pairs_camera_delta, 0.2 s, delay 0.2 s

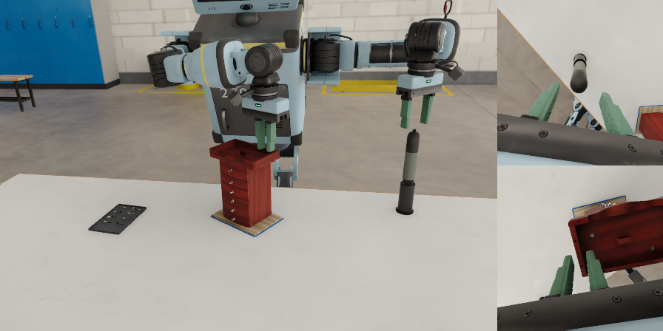R 43 -51 1008, 4 92 39, -74 -24 63, 20. L 429 -114 1044, 4 92 39, -88 21 -43, 62. Base. Camera 575, -4 -92 -38

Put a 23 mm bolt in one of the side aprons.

R: position x=-3 y=+7 z=-14 rotation rx=-0.1 ry=+0.0 rz=+0.1 | L: position x=-2 y=+6 z=-14 rotation rx=-0.1 ry=+0.0 rz=+0.0 | base forward=-15 left=+0 turn_left=+0.0
